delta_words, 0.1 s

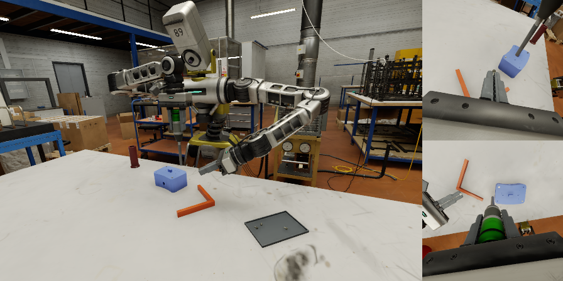R -128 147 701, -1 100 0, -91 -1 41, 35. L -41 289 623, -87 45 18, 18 -4 98, 2. Base. Camera 406, -1 28 96, 100 5 0

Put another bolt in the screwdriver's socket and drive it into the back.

R right 23 up 5 near 27 tipnear 1 cw 1 close 10 L left 25 down 19 away 19 tipaway 2 cw 14 tipleft 7 close 2
